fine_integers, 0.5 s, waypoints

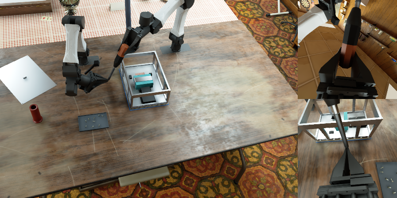R 345 -215 882, 3 82 -57, 99 4 11, 2. L 324 -126 1048, 65 -75 9, 75 63 -19, 34. Camera 1401 -410 2071, -58 25 -78, 29 95 9
34498,-21452,88180,-15806,-17383,-9448,185,32362,-12631,104847,4994,14553,-8448,3380

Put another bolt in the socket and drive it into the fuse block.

34616,-21521,87919,-15858,-17568,-9495,0,32375,-12626,104785,4957,14509,-8431,2380
